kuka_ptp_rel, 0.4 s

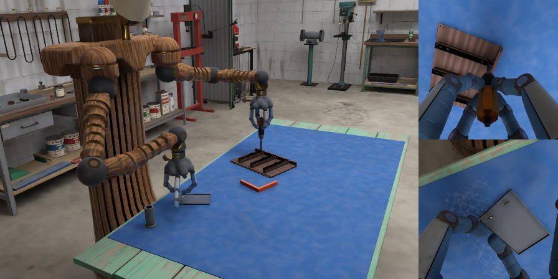R joints 60 61 -112 137 55 -98 54, 411 -154 50, 0 0 -100, 90 44 0, 6, tips 0 -13 163, 146 0 157, 0 13 163, -146 0 158. L joints 91 78 -89 116 80 -95 -21, 512 539 188, 2 -3 -100, -70 71 -3, 24, tips 0 20 179, 21 0 178, -1 -24 179, -21 0 178. Torso joints 313. Base. Camera 1338 -1448 866, -48 81 -33, 87 50 -3

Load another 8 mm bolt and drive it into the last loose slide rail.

R: GRIP(6.4)
L: PTP_REL {A1 0.07, A2 -0.21, A3 -0.25, A4 -0.05, A5 -0.30, A6 0.14, A7 -0.10}
L: GRIP(9.2)
